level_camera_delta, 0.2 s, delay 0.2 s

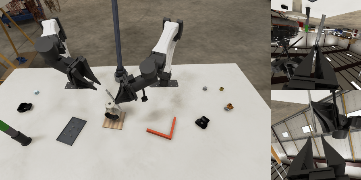R -171 403 386, 89 27 -36, 40 -12 91, 26. L -97 490 369, -91 27 -31, 30 -8 -95, 8. Camera 717, -3 75 66, 100 3 0

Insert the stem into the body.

R506500495499497499500 L500500500500500500492
